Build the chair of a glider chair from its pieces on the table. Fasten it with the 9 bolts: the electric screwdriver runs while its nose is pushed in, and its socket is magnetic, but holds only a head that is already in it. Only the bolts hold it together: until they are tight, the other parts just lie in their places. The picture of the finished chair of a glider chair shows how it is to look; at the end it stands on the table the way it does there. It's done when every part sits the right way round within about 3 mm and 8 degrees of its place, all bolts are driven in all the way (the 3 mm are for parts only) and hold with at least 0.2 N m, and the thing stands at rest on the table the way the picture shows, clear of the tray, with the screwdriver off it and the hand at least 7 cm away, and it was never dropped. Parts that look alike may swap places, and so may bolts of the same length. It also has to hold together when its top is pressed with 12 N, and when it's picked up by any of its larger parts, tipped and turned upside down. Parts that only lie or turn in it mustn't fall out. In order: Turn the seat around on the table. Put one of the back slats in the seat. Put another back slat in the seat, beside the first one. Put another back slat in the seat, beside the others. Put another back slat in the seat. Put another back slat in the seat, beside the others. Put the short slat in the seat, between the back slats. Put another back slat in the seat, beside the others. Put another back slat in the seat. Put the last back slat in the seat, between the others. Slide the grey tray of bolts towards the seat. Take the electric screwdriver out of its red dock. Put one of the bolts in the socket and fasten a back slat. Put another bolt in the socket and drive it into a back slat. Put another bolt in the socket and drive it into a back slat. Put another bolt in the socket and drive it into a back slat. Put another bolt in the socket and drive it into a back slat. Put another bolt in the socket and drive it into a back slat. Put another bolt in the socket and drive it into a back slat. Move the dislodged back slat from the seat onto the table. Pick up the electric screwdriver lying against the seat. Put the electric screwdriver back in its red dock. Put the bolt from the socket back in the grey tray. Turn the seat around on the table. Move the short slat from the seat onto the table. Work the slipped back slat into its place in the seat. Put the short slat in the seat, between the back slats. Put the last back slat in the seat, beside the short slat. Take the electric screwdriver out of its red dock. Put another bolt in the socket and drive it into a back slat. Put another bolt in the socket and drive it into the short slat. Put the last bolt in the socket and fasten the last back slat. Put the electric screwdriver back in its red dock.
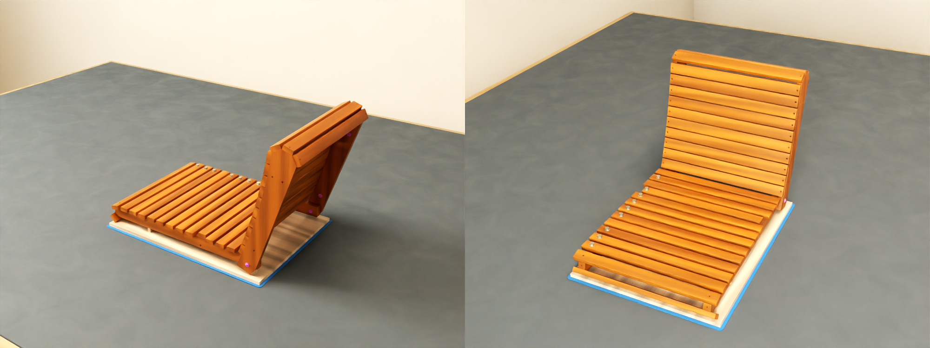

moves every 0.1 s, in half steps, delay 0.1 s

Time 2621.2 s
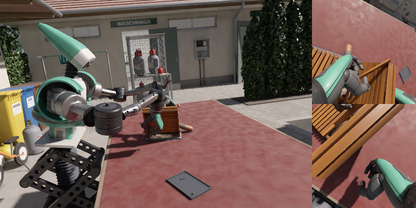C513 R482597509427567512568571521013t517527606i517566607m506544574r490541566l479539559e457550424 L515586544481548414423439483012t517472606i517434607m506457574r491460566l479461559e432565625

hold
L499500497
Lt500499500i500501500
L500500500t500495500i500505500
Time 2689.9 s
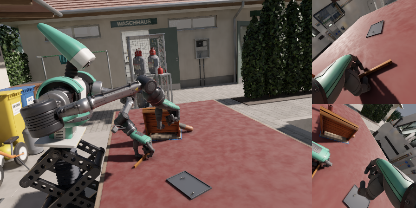C513 R507573451500600500568500574013t517527606i517566607m506544574r490541566l479539559e418538396 L478621484506599487407510535012t517472606i517433608m506457574r490460566l479461559e453561584

L500478500
L500460500
L501440503e509470508
L502426508500502500500
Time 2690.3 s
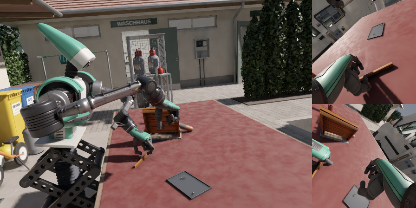C513 R507573451500600500568500574013t517527606i517566607m506544574r490541566l479539559e418538396 L478616484506599487407510535012t517472606i517433608m506457574r490460566l479461559e453560585

L508412517499504502500
L513404528499506502500e504450538
L517402540499508502500
L522406550497510501500
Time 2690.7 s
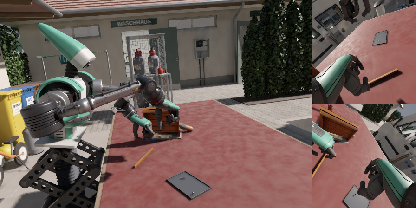C513 R507573451500600500568500574013t517527606i517566607m506544574r490541566l479539559e418538396 L480598488505599486408510538012t517472606i517433608m506457574r490460566l479461559e455552589

L527414558497512501500
L530420567499514502500e479460572
L531426573499516502500
L532432578498518503500
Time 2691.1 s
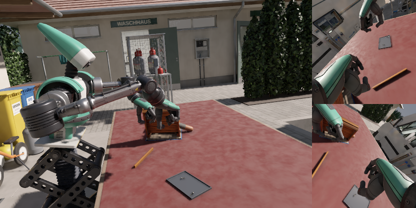C513 R507573451500600500568500574013t517527606i517566607m506544574r490541566l479539559e417538396 L486581500503599485411510545012t517472606i517433608m506457574r490460566l479461559e452544602

L535440582496518502500
L540444586496518502500
L540454588496518502500
L542462590498520503500e461492553
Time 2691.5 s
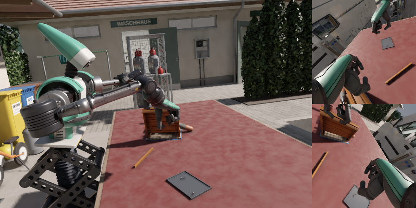C513 R507573451500600500568500574013t517527606i517566607m506544574r490541566l479539559e417538396 L493569516500598482418510556012t517472606i517433608m506457574r490460566l479461559e445540617

L541472594498520503500
L545480596496520502500
L544496598496520502500
L543508595499520502500
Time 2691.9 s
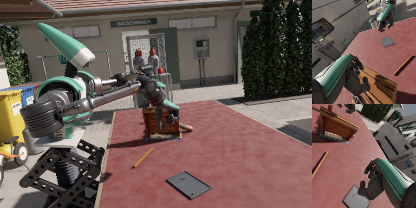C513 R507573451500600500568500574013t517527606i517566607m506544574r490541566l479539559e417537396 L501564535495598480426510566012t517472606i517433608m506457574r490460566l479461559e437540626

L538522587499520502500
L534532575499518502500
L527540561499514502500
L521542545499510502500
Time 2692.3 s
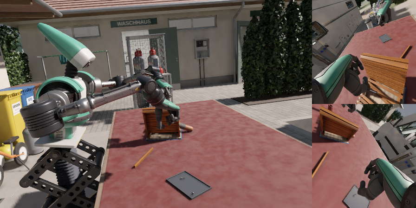C513 R507573451500600500568500574013t517527606i517566607m506544574r490541566l479539559e417537396 L509569552491597480435510575012t517472606i517433608m506457574r490460566l479461559e434544630

L514544530500506500500
L508540520500504500500e495510504
L504534512
L503524507500502500500
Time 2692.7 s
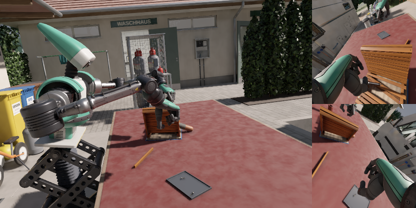C513 R507573451500600500568500574013t517527606i517566607m506544574r490541566l479539559e418538396 L511578558490597479438510578012t517472606i517433608m506457574r490460566l479461559e432548631

L501512503
hold
hold
hold
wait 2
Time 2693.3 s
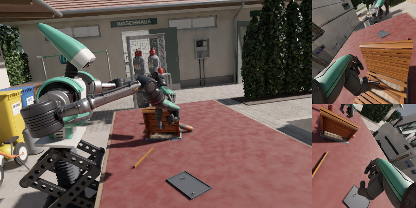C513 R507573451500600500568500574013t517527606i517566607m506544574r490541566l479539559e418538396 L511580558490597479439510578012t517472606i517433608m506457574r490460566l479461559e432549630

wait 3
R500498500 L500498500
R498496499 L500496500
Re503516499 Le505512503
Re504526501 Le507522507
R499500502e509536501 L498500499e509530508
Re509534501 Le509524508
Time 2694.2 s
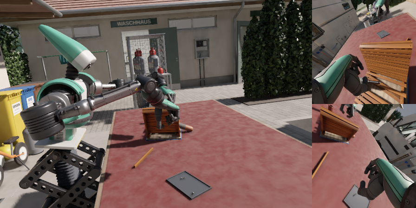C513 R506573450500600500568500574013t518527606i517566607m506544574r490541566l479539559e418540396 L511580558489597479439510578012t517472606i517433608m506457574r490460566l479461559e433551631

Re512540500 Le512530508
Re515546503 Le514534507
Re518550502 Le516538508
Re519552503 Le519538508
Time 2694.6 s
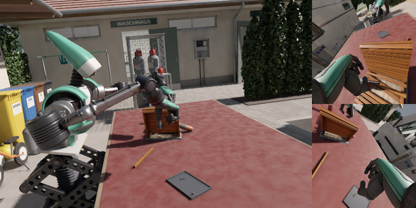C513 R507573451500600500568500574013t517527606i517566607m506544574r490541566l479539559e420548396 L511579558490597479439510578012t517472606i517433608m506457574r490460566l479461559e435557632

Re524554504 Le520540506
Re526554505 L500496500e521538504
R500498500e527552506 Le521538504
R500498500e527548506 Le519536503
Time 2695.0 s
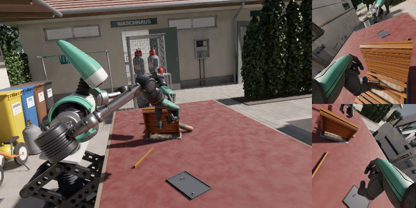C513 R507573451501600500568500574013t517527606i517566607m506544574r490541566l479539559e424559397 L511579558490597479439510578012t517472606i517433608m506457574r490460566l479461559e439565634

R500500500e526544505 L500500500e518532502
Re524538504 Le516528501
R500502500e521532504 Le514524500
Re518526505 L498502499
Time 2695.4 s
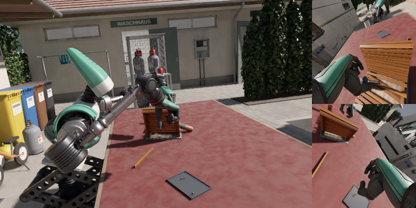C513 R507573451501600500568499574013t517527606i517566607m506544574r490541566l479539559e429568398 L512579558490597479439510578012t517472606i517433608m506457574r490460566l479461559e443571634

hold
hold
hold
hold
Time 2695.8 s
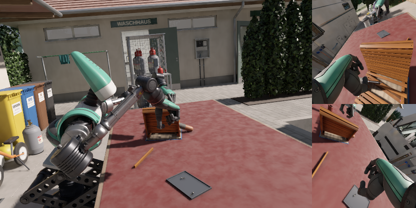C513 R507573451501600500568499574013t517527606i517566607m506544574r490541566l479539559e431571398 L512579558490597479439510578012t517472606i517433608m506457574r490460566l479461559e445574634

hold
L502502501
hold
hold
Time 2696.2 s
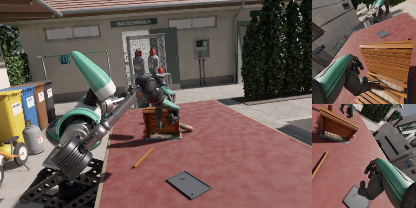C513 R507573451500600500568500574013t517527606i517566607m506544574r490541566l479539559e431571398 L512580558490597479439510578012t517472606i517433608m506457574r490460566l479461559e445574634

hold
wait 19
L500500500
L509506501498506499500
L521514504497516501500
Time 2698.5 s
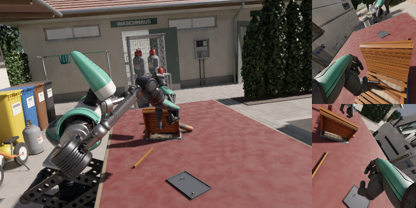C513 R507573451500600500568500574013t517527606i517566607m506544574r490541566l479539559e431571398 L512580558490597479439510578012t517472606i517433608m506457574r490460566l479461559e445574634

L537526505496526502500
L551532507495534504500
L559538508495540504500
L564540508493542503500
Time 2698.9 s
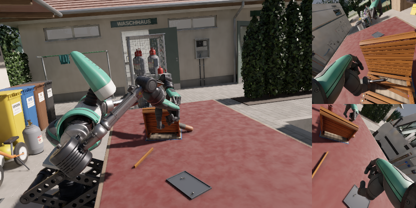C513 R507573451500600500568500574013t517527606i517566607m506544574r490541566l479539559e431571398 L519585559484596479455512588012t517472606i517433608m506457574r490460566l479461559e450576629

L562540507493540503500
L556536506493538503500
L546534503496530502500
L535532501497522501500
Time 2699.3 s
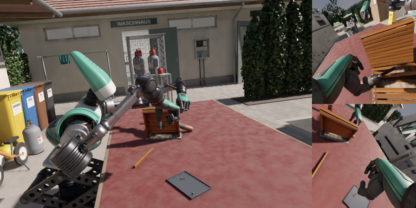C513 R507573451500600500568500574013t517527606i517566607m506544574r490541566l479539559e431571398 L531593561475595479480516597012t517472606i517433608m506457574r490460566l479461559e462576612

L522528500500514500500
L510524499
L504516501
hold
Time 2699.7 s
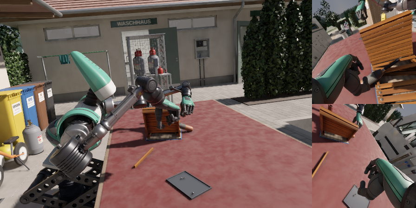C513 R507573451500600500568500574013t517527606i517566607m506544574r490541566l479539559e431571398 L535598560473594481489517598012t517472606i517433608m506457574r490460566l479461559e468573599

hold
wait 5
Lt500501501i500499501m500500501
Lt501505507i499493509m499499509r500500503l500500501
Lt501517516i500480517m499494527r500500520l501503510
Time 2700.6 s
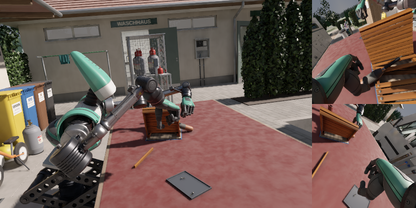C513 R507573451500600500568500574013t517527606i517566607m506544574r490541566l479539559e431571398 L535599561473594481488516598013t517473606i517433608m506457574r490460566l479461559e468573599

Lt500530517i501468515m498462547r498479547l500495533
Lt500532510i504471507m500440541r496449552l496466547
Lt498522502i502490501m501449524r497435534l493437533
Lt497511498i502496499m499474504r500458511l494446512
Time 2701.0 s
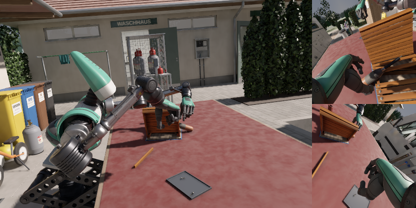C513 R507573451500600500568500574013t517527606i517566607m506544574r490541566l479539559e431571398 L535599561473594481488516598085t518505625i520397625m506414625r487429620l478445603e468573599

Lm499488499r501481499l497469496
Li500497499r501492498l499488495
Ll499493496
hold
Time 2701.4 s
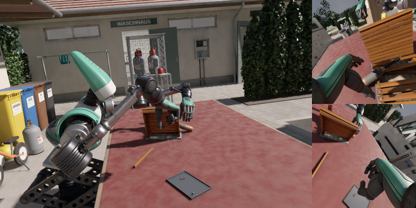C513 R507573451500600500568500574013t517527606i517566607m506544574r490541566l479539559e431571398 L535599561473594481488516598096t515512623i521395624m505396625r488398622l473400605e468573599

hold
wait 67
L498500499t500497501i500503501m500504500r500504500l500504502
L499508497501502498500t500492501i500509501m500510500r500509500l500509504
L502516494t500489501i500511501m500513500r500512500l500511505
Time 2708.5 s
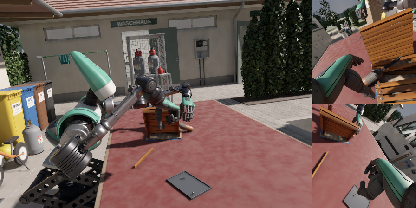C513 R507573451500600500568500574013t517527606i517566607m506544574r490541566l479539559e431571398 L535599561473595481489516598096t515511624i521396625m504396625r488396622l473402606e468573599

L504526493t500488500i500512500m500513500r500512500l500511502
L506530494t500489500i500511500m500512500r500512500l499505501
L506532494t500488500i500511500m500511500r500511500l500503500e504514498
L504532493t500494500i500503500m500502500r500506500l500499500
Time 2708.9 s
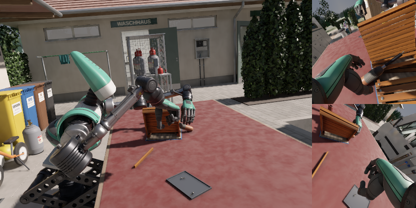C513 R507573451500600500568500574013t517527606i517566607m506544574r490541566l479539559e431571398 L536604560474595482489516598069t515496624i521412626m505413625r488412622l473415609e468575598

L505532496t501482499i500508500m500504500r500504500l500501500
L505526496t502470495i500515499m500508499
L502524497t502466492i500519497m500512498
L501520498t499510501i500497500m499500501
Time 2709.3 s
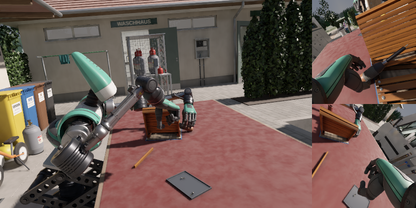C513 R507573451500600500568500574013t517527606i517566607m506544574r490541566l479539559e432572398 L537610559474595482489516598039t516477623i521425625m505420625r488417622l472415609e469578597

L503518492t498517502m499495501
L504516491t498509502i500497501m500501501r500503500l500502500
L502506497i501500500m500505500r500505500l500504500
Lt500498500i501500500m500505500r500505500
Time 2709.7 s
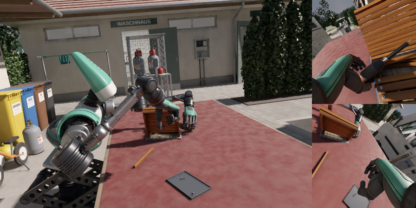C513 R507573450500600500568500574013t517527606i517566607m506544574r490541566l479539559e432572398 L537614558473595482489516598049t515486625i521422625m504422625r488419622l472417609e469579595

Li500497500m500505500r500505500l500504500
Lm500505500r500505500l500504500
Lm500505500r500505500l500504500
Lm500505500r500505500l500504500
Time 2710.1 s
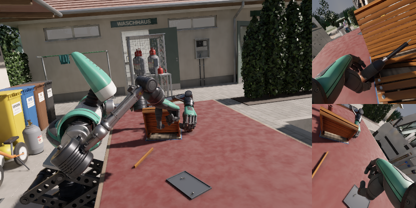C513 R507573451500600500568500574013t517527606i517566607m506544574r490541566l479539559e432572398 L537613558474595482489516598045t515485625i521420625m504428625r488425622l472422609e469579595

Lm500505500r500505500l500504500
Lm500505500r500505500l500504500
Lm500505500r500505500l500504500
Lm500505500r500505500l500505500
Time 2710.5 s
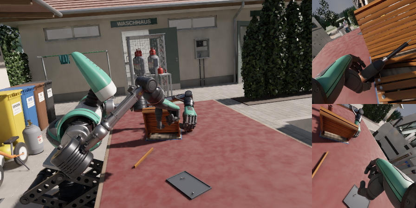C513 R507573451500600500568500574013t517527606i517566607m506544574r490541566l479539559e432572398 L537613558474595482489516598043t515485625i521420625m504434625r488431622l472427609e469579595

Lt500497500i500501500m500501500r500501500l500503500
Lt501483497i500508499m500503498
Lt502471493i500515498m500506497
Lt503466489i499517497m500509496
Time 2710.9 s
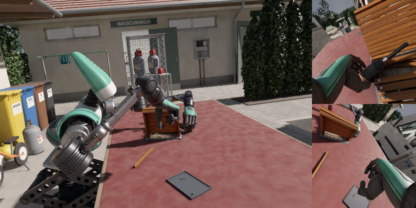C513 R507573451500600500568500574013t517527606i517566607m506544574r490541566l479539559e432572398 L537613558474595482489516598033t515478624i521425625m504435625r488433622l472430609e469579595

L500496500t503472491m501511496r500505499
Lt503471490i500511497m501518494r500508498l500505500
Lm501519494l500506500
Lt503470489i500511497
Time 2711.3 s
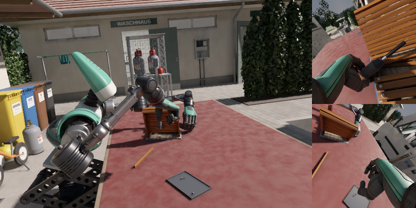C513 R507573451500600500568500574013t517527606i517566607m506544574r490541566l479539559e432572398 L537613559474595482490516598024t516474624i521435623m504436626r487434622l472434610e469579595

hold
Lt502468488i499509498
hold
Lt501468488
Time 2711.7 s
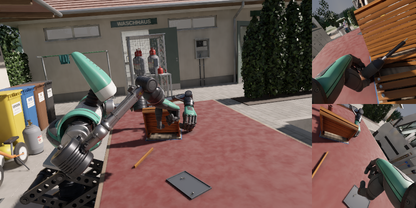C513 R507573451500600500568500574013t517527606i517566607m506544574r490541566l479539559e432572398 L537613559474595482490516598024t516475624i520435624m504436626r487435621l472436609e469579595

Li500509497
hold
hold
hold
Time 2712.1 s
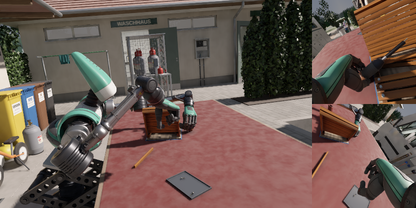C513 R507573451500600500568500574013t517527606i517566607m506544574r490541566l479539559e432572398 L537613559474595482490516598024t516475624i520435624m504436626r487435621l472436609e469579595

hold
Lt501468488
hold
hold
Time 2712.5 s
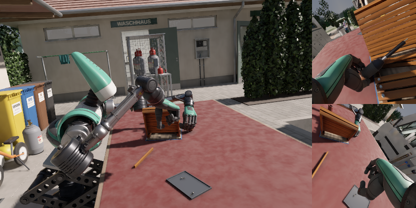C513 R507573451500600500568500574013t517527606i517566607m506544574r490541566l479539559e432572398 L537613559474595482490516598024t516475624i520435624m504436626r487435621l472436609e469579595

Lt500468488
hold
hold
hold
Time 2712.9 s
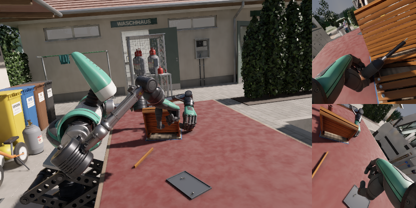C513 R507573451500600500568500574013t517527606i517566607m506544574r490541566l479539559e432572398 L537613559474595482490516598024t516475624i520435624m504436626r487434621l472436609e469579595

hold
hold
hold
hold
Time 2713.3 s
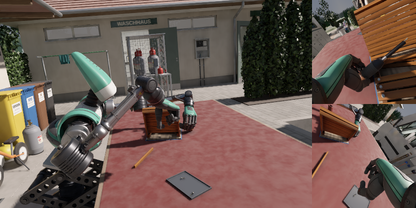C513 R507573451500600500568500574013t517527606i517566607m506544574r490541566l479539559e432572398 L537613559474595482490516598024t516475624i520435624m504436626r487434621l472436609e469579595

hold
Lt500468488
Lm501517492
hold
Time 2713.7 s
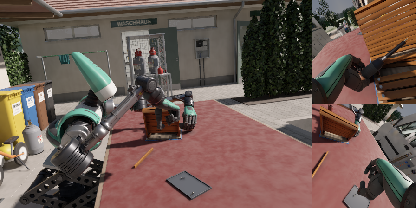C513 R507573451500600500568500574013t517527606i517566607m506544574r490541566l479539559e432572398 L537613559474595482490516598024t515475624i520435624m504436626r487434621l472436609e469579595

hold
hold
hold
hold
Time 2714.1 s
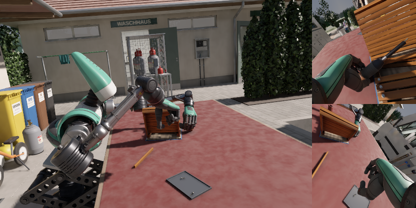C513 R507573451500600500568500574013t517527606i517566607m506544574r490541566l479539559e432572398 L537613559474595482490516598024t515475624i520435624m504436626r487435621l472436609e469579595

hold
Lt499468488
hold
hold
